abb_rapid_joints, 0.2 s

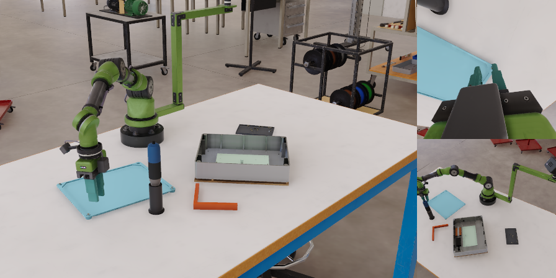R joints 56 58 9 50 -29 86 -104, 367 -453 75, 5 2 -100, 49 -87 0, 26. Camera 1523 -1155 803, -65 65 -39, 71 71 0
MoveAbsJ [55.8,58.0,8.8,49.6,-29.3,85.7,-104.3], vmax, fine, tool0;
g_MoveTo 25.7;

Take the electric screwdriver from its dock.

MoveAbsJ [55.1,50.5,8.0,56.9,-21.1,83.9,-103.9], vmax, fine, tool0;
g_MoveTo 65.7;
